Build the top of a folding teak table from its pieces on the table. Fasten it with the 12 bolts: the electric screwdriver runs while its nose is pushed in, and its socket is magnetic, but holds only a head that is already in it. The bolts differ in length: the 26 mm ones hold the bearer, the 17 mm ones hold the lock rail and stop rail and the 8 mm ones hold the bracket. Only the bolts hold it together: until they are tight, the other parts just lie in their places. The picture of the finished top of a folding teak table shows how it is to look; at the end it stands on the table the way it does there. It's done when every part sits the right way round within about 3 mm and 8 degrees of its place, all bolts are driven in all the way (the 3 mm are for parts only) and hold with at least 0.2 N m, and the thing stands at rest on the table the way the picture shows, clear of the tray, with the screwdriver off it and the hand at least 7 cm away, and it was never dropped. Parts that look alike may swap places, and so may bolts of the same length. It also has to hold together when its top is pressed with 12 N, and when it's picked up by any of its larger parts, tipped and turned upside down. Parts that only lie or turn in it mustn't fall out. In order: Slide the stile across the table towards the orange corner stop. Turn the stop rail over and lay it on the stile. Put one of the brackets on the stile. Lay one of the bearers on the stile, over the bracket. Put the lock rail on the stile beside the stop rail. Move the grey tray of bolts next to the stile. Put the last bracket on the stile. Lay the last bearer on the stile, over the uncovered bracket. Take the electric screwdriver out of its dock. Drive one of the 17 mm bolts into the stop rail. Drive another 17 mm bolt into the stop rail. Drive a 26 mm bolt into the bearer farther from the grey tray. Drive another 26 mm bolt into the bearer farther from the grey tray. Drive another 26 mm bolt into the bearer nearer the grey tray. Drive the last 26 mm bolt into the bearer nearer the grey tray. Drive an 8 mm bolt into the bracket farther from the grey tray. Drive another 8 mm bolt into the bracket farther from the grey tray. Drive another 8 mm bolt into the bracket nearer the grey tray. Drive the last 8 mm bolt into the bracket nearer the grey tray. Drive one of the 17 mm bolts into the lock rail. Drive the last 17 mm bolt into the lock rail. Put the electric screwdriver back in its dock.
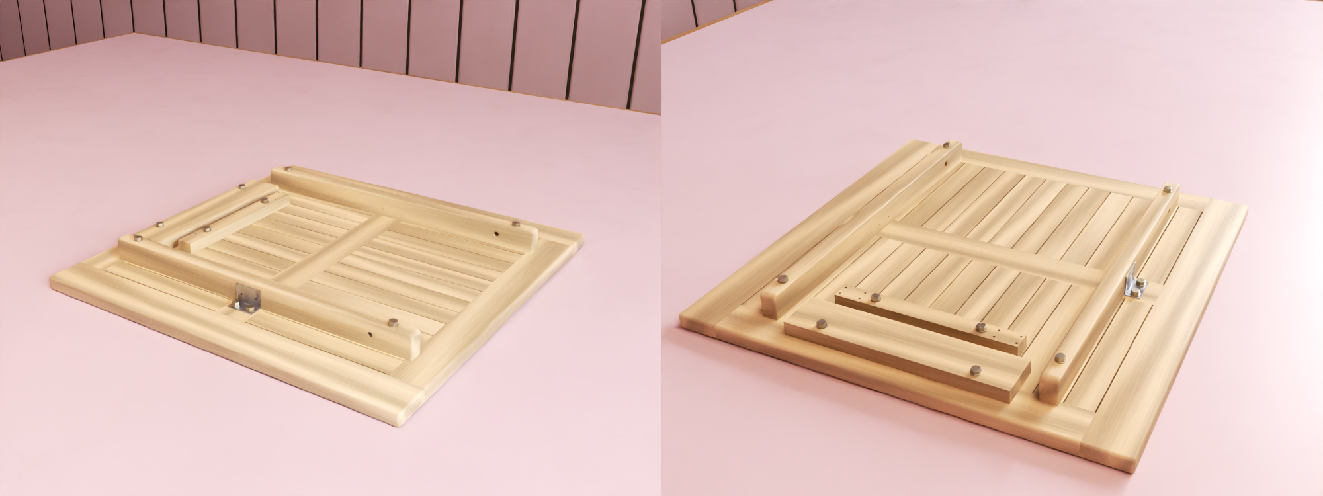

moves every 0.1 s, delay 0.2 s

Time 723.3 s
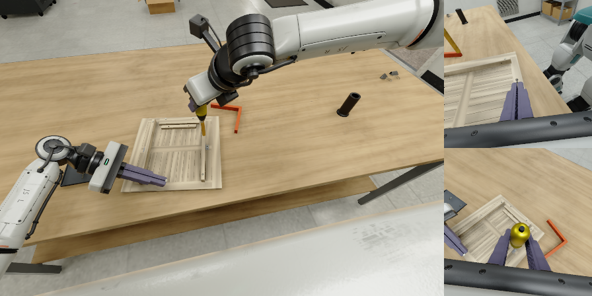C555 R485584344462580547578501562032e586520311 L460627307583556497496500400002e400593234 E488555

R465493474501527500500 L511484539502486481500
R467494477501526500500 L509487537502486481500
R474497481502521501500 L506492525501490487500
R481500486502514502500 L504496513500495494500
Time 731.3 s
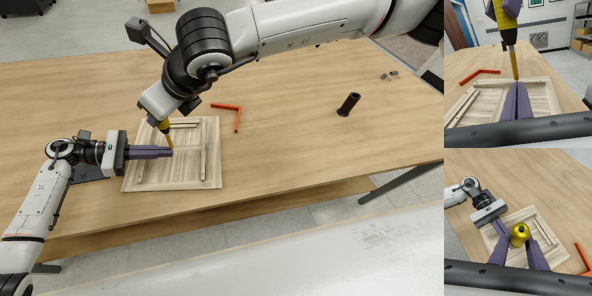C555 R463582328451579536560501580032e571517314 L465617327595526519520500402002e408597239 E488555

hold
hold
L500500499
hold
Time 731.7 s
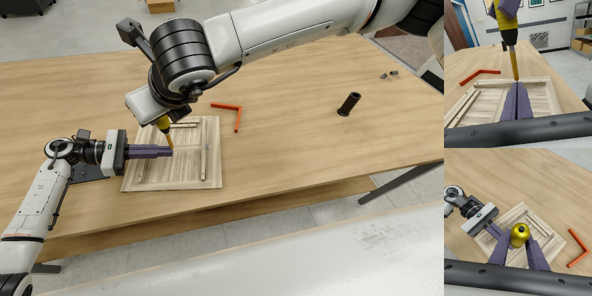C555 R463581329458579545574501568032e564514314 L465616327595526519520500402001e408597239 E488555

hold
hold
hold
hold
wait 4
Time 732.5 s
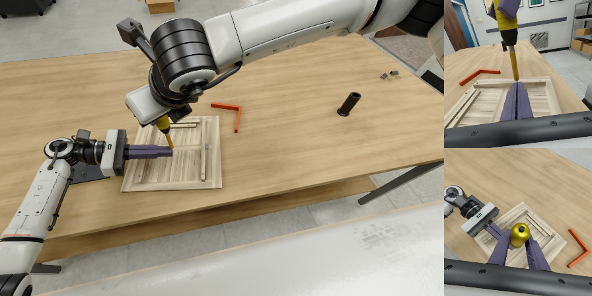C555 R463581329457579545573501568032e565514314 L465616327595526519520500402001e408597239 E488555

hold
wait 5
R500497500501501500500
R501495500500503500500
R501493500500508499500
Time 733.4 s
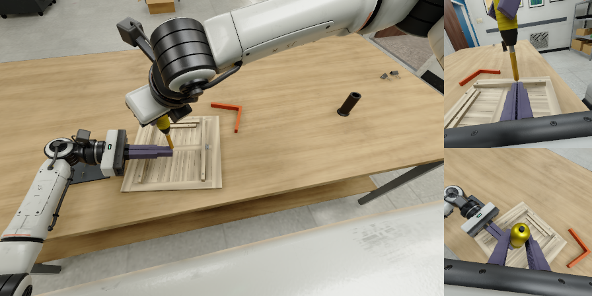C555 R463581329458579544573501568032e565514314 L465616327595526519520500402001e408597239 E488555

R501494499499517499500
R501496500499524499500
R502496501500526500500
R502495500501525500500
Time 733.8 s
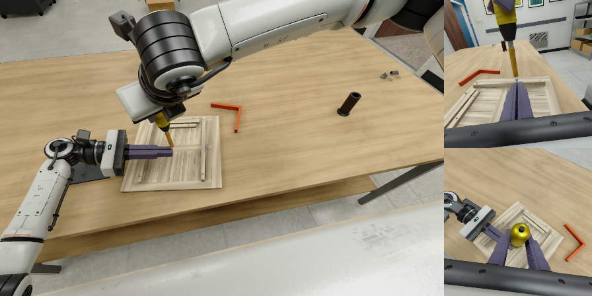C555 R464579329465580549582501557032e559512313 L465616327595526519520500402002e408597239 E488555

R502496500501520501500 L500500500
R501498499501513501500
R501499500501506500500
hold
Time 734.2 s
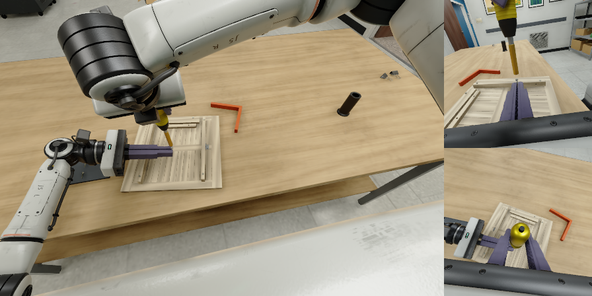C554 R464578329485579559597501524032e546510310 L465616327595526519520500402002e408597239 E488555

hold
hold
hold
hold
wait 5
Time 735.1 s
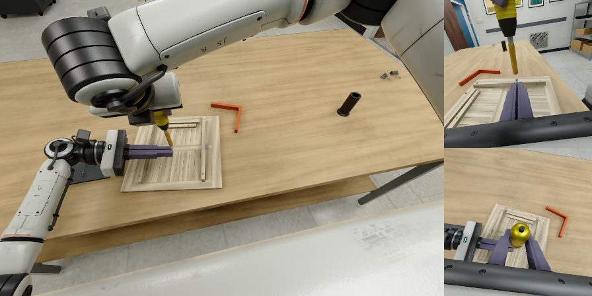C555 R464578329488579560598501519032e544509310 L465616327595526519520500402002e408597239 E488555

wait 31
R499502499
R499507499
R499508499
R500505499
R500502499
R501502499
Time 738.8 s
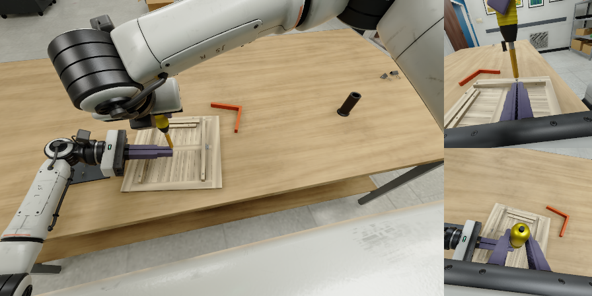C555 R464580329488579560598501519032e543511310 L465616327595526519520500402002e408597239 E488555

R500501499
R498500499
R498499500
R499499502
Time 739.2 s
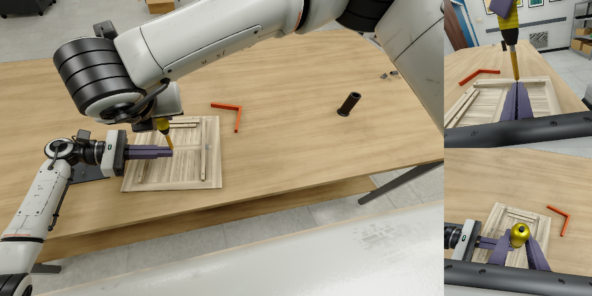C555 R464581329488579560598501519032e543511310 L465616327595526519520500402002e408597239 E488555

R501499502
R502500500
hold
R500500499
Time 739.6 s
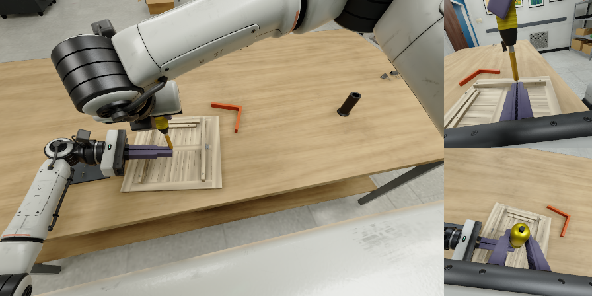C555 R464581329488579560598501519032e543511310 L465616327595526519520500402002e408597239 E488555

hold
hold
R499500500500492500500
R498499500500481500500
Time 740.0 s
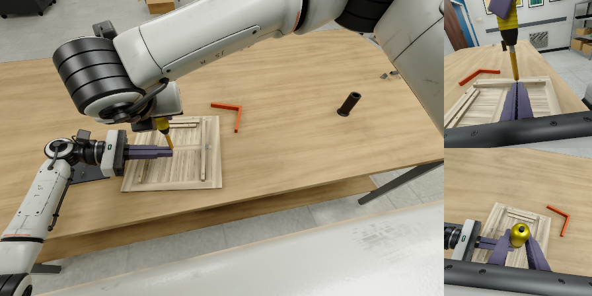C555 R464581329488579560598501519032e543511310 L465616327595526519520500402002e408597239 E488555

R499499500500474501500
R499500499500472501500
R498500499500472500500
R497500499500473500500
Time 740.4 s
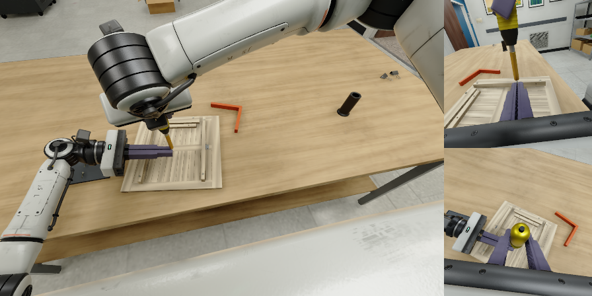C555 R464581329473579556591501542032e552512312 L465616327595526519520500402002e408597239 E488555

R498500499500473500500
R499500498500473500500
R499500497500473500500
R499500498501473500500
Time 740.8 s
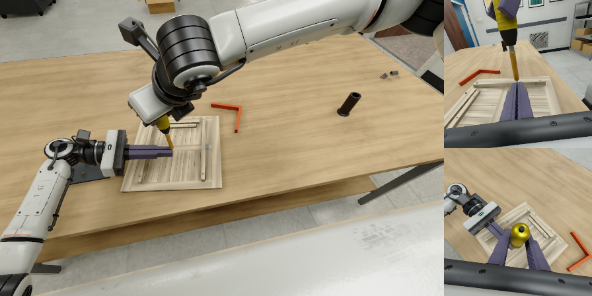C555 R463582329455579542570501572032e568514313 L465616327595526519520500402002e408597238 E488555

R500499499501489500500
R501499501501511499500
R501499501501524499500e478485500
R501499502500527499500
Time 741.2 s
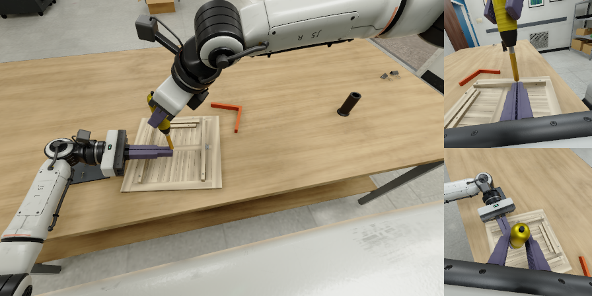C555 R463582328442579522538502593032e576518313 L465616327595526519520500402001e408597238 E488555

R502498502500520500500
L500500500
hold
hold
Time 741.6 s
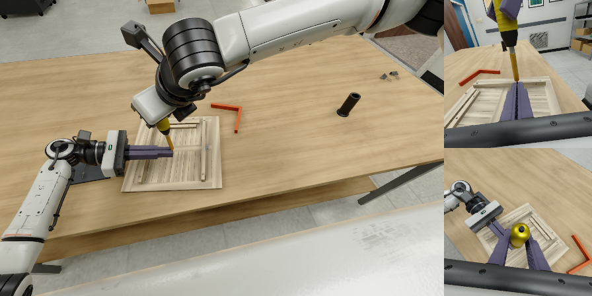C554 R463582328454579541567501574032e567514313 L465617327595526519520500402002e409597239 E488555

hold
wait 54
L500501500500500500514
R500500499 L500501500500500500508
hold
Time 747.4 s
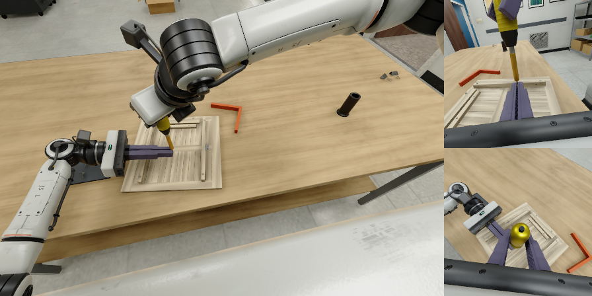C555 R463582328454579541568501573032e567514313 L465617327595525519520500402002e408597239 E488555

R500499499500500499500
hold
hold
hold
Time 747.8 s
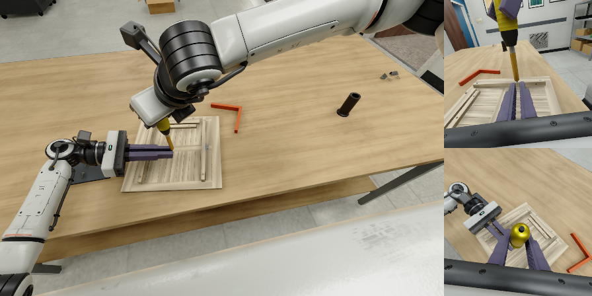C555 R463582328454579542568501573032e566513313 L465617327595525519520500402009e409597239 E488555

R501500500
hold
hold
R500499500500500501500 L499499500
L498499499
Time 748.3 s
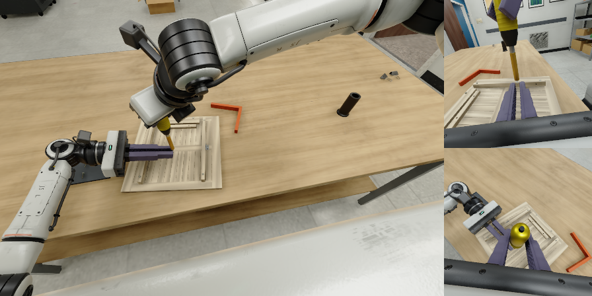C555 R463582328455579541568501573032e566513313 L465617327595525519520500402009e409597239 E488555

L494498498501500501500
R501500500 L485498497502500502500
R506502504500501500500 L478498497504501505500e490497499
R516506512500502500500 L476499497509504511500
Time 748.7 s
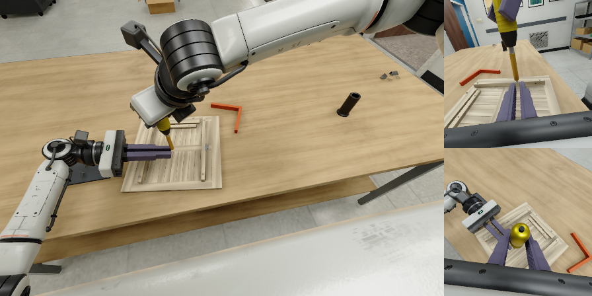C555 R463582328454579541568501573032e566514313 L463616326595526520520501402009e408597238 E488555

R528510518500503500500 L476501497513507516500
R537513520500504500500 L476503497516509519500
R540516520500504499500 L476504497516510520500
R539516520500504499500 L475505497515511520500
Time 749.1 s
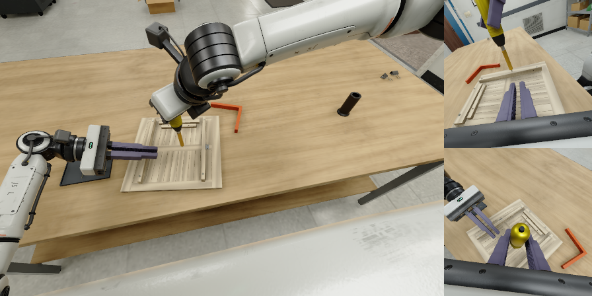C555 R472585334456579543571501571032e573515313 L452616325590540518511519402009e402593238 E488555

R532516518500503500500e527507494 L475505497515513520500
R520516511500502500500 L475505497514514520500
R510515505 L475505497513515519500
R504512501 L475506497512516519500e490490505
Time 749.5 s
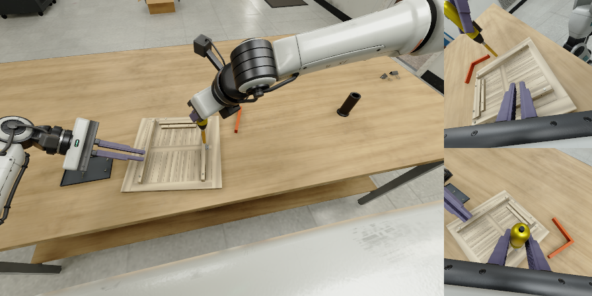C555 R487593342458579545574501567032e587520311 L442619324577562515485541410009e395588238 E488555

R502508500 L476505497511517519500
L476504497510518519500
L474503497509519519500
L474502497508519519500
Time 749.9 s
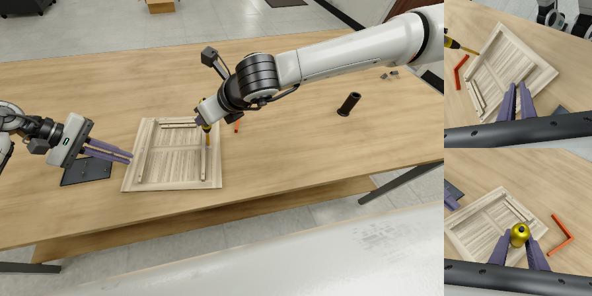C555 R488598343459579545574501567032e589523311 L431621323560580511451547426009e391582240 E488555

L473502497507520518500
L472502497506521518500
L472502497504521518500
L474502498502521517500
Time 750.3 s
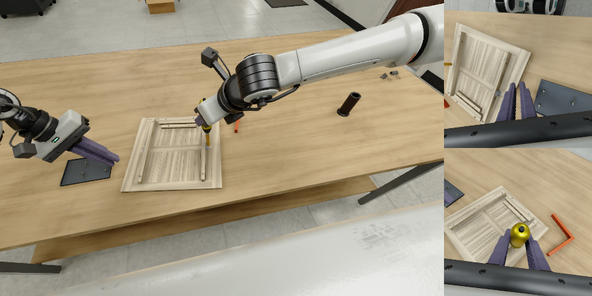C555 R488598343459579545574501567032e589523311 L419622321538592506421536451009e387576242 E488555

L478505498501519515500
L485511498501513510500
L492515498501507506500
L496515499e503507498
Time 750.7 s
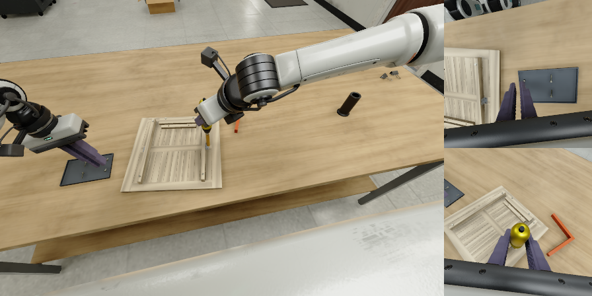C555 R488598343459579545574501567032e589523311 L409624320517599502404516479009e385571245 E488555

L499511499
hold
R500499500 L500501500500500500500
hold
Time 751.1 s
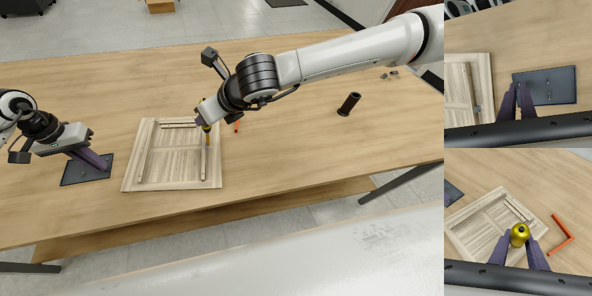C555 R488598343459579545574501567032e589523311 L407629320513599502402513482009e386573244 E488555

hold
hold
hold
hold
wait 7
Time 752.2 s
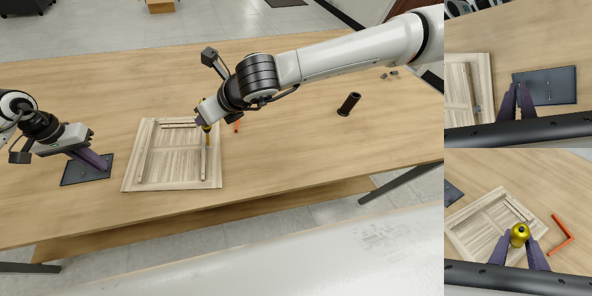C555 R488598343459579545574501567032e589523311 L407629320513599502402513482009e386573244 E488555

hold
hold
hold
hold
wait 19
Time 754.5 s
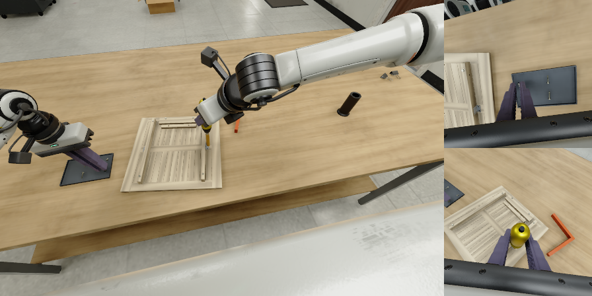C555 R488598343459579545574501567032e589523311 L407629320513599502402513482009e386573244 E488555

hold
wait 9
R500501500 L500504500
R500504500 L501509500
R499505500 L501511500
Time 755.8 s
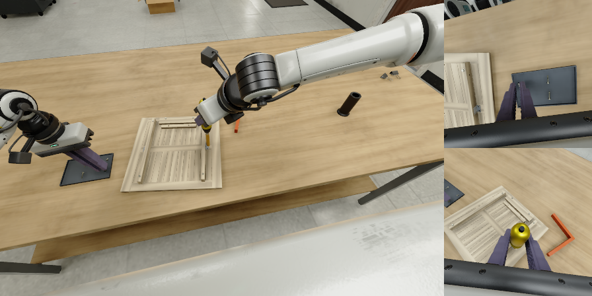C555 R488598343459579545574501567032e589523311 L407629320513599502402513482009e386573244 E488555

R497503499 L501509500
L501505500
R498499499 L500502500500500500497
R499500499 L500501500
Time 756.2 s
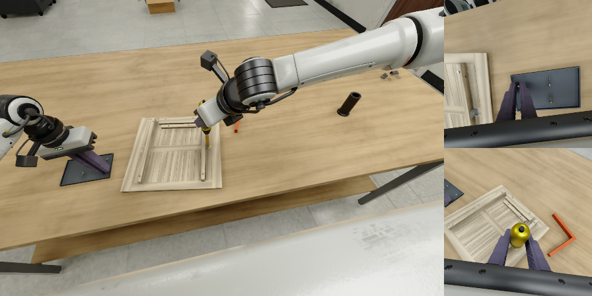C555 R488600343459579545574501567032e588524311 L407633320513599501402513482009e386574244 E488555

R500502500 L500500500500500500497
R500502500 L500500500
R500501499 L500500500
R500500500 L500500500500500500497
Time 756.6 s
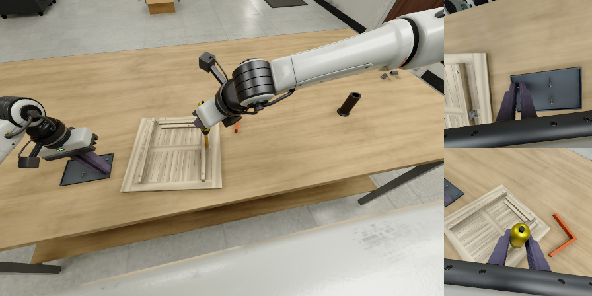C555 R487600343459579545574501567032e587524311 L407634320513599501402513482008e386574244 E488555

R500499502
hold
R499498500 L499500500
L497499499
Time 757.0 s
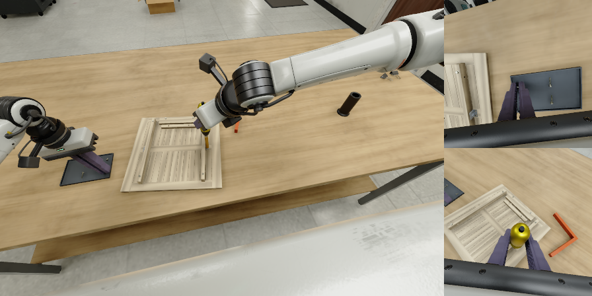C555 R487601343459579545574501567032e587525311 L407634320513599501402513482006e386574244 E488555

R499499500 L495499499500500500514
R500500500 L496499499500500500503
hold
hold
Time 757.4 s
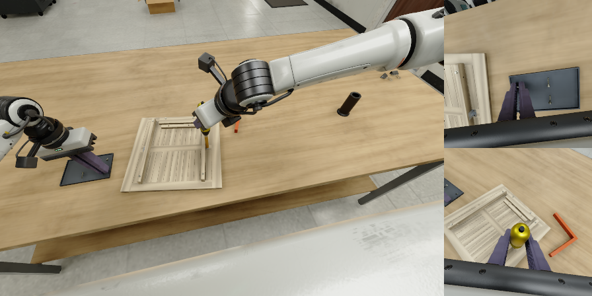C555 R487601343459579545574501567032e587525312 L406634320513599501402513483006e386574244 E488555

L500500500500500500492
L500500500500500500495
hold
L500499500
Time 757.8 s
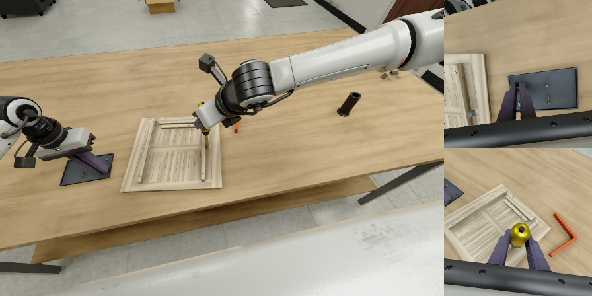C555 R487601343459579545574501567032e587525312 L406633320513599501402513482008e386573244 E488555

L500497500
L499496502500500503500
L498496506499500507500
L499497508498500509500
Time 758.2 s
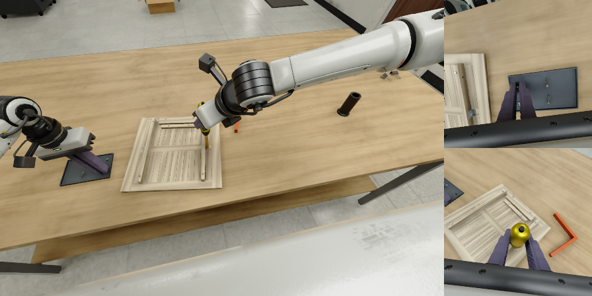C555 R487601343459579545574501567032e587525312 L406633320513599501402513482008e386573244 E488555

L499499508498500508500
L499500505499500506505
hold
hold
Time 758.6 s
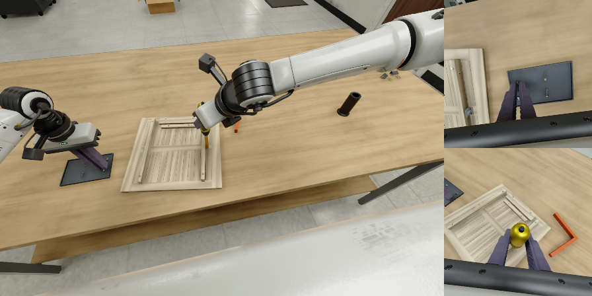C555 R487601343459579545574501567032e587525311 L405632323502600499402502482008e388572249 E488555

L500500500
L500500500500500500505
L500500500500500500497
hold
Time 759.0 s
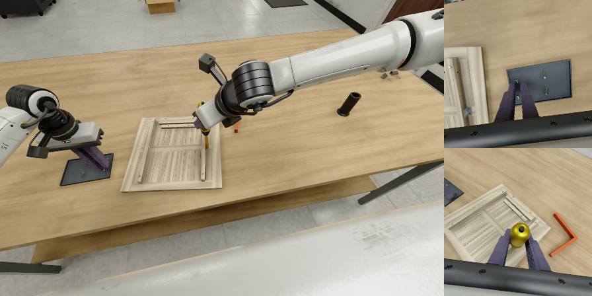C555 R487601343459579545574501567032e587525312 L405632323500600499402499482013e389572250 E488555

hold
hold
hold
hold
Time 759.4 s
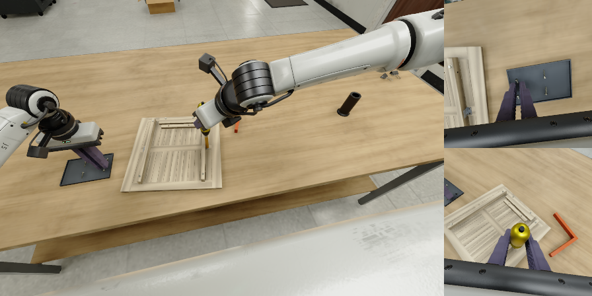C555 R487601343459579545574501567032e587525312 L405632323500600499402499482009e389572250 E488555

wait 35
L500500500500499500500
L500501500500494500500
L499502499500488500500
L499503499500482500500
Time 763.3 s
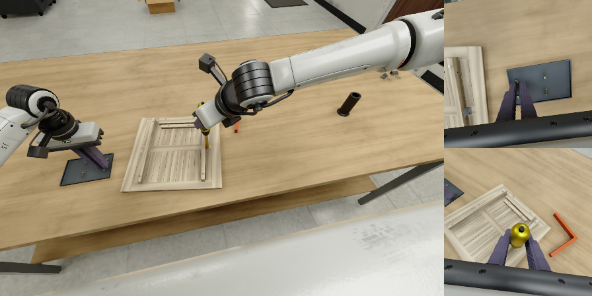C555 R487601343459579545574501567032e587525312 L405632323500600499402499481009e389572250 E488555

R500500499 L499503499500479500500
R500500501501500501500 L499504499500483500500
R500500502 L498505500500489500500
R500500501 L499504500
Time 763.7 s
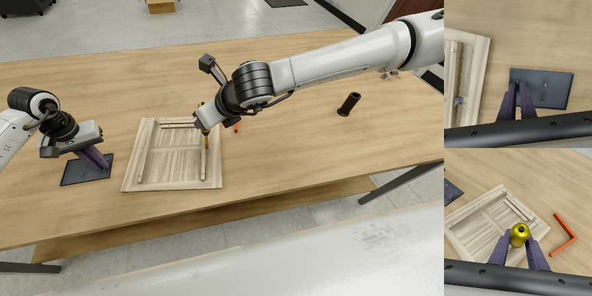C555 R487601343459579545574501567032e587525312 L404633323500600499410499456009e389573249 E488555

R499500499 L499503501500499500496
R499500500 Le502504499
R499501501
hold
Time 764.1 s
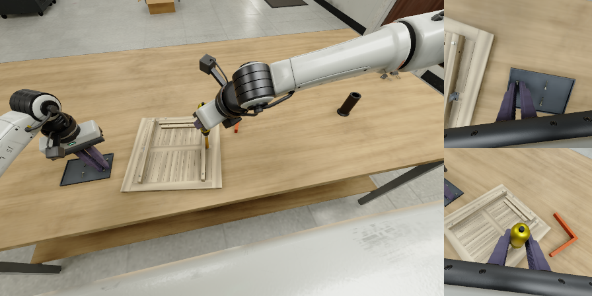C554 R487601343459579545575501567032e587525312 L404634323500600499414499450009e390574249 E488555

R499501500 L500501500500500500497
R500503500
R500504500
R500505500 L500500500
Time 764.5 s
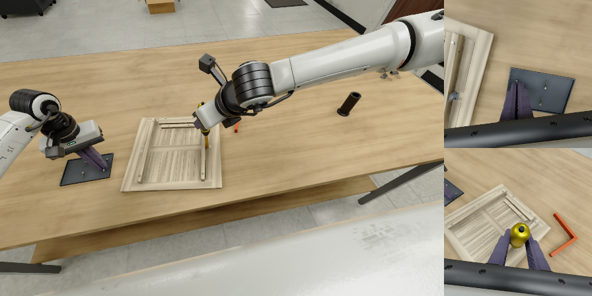C554 R487601343459579545574501567032e587525312 L404634323500600499414499450002e390575250 E488555

L500497500
L501485500500500499500
L504473502500498498500
L513474506499493494500
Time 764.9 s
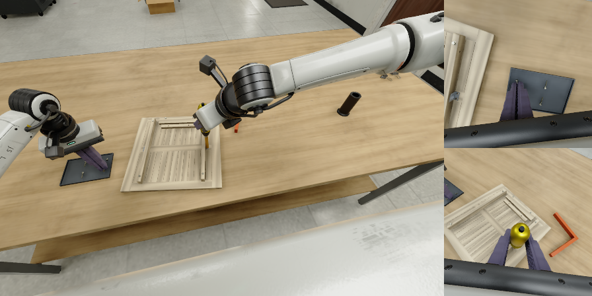C554 R487601343458579545574501567032e587526312 L404633323500600499414499450002e390575250 E488555

R500504501 L524481509498488488500
L532489510497484484500e507496512
L537494512496482482500
R500504500 L538497512494481481500
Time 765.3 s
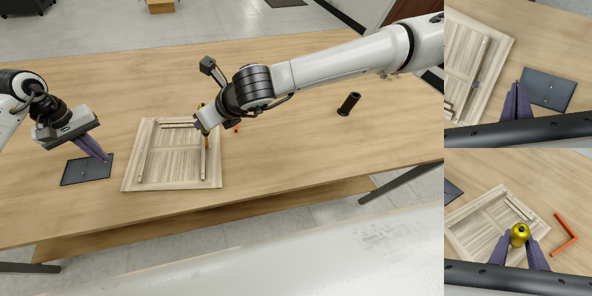C554 R487602343458579545574501567032e587526312 L412623326513599498422509439002e391572253 E488555

L538498511493481481500
L538498511492481481500
R500505501 L539499511490482481500
L540498513489483481500
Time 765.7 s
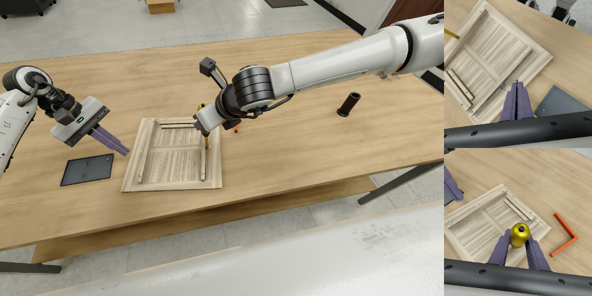C554 R487602343458579545574501567032e587526312 L428622330541591496447520418002e396574258 E488555

R500505500 L540497515488484481500
L539496515487485481500
L536495514486485482500
L531497512487487484500e521504511
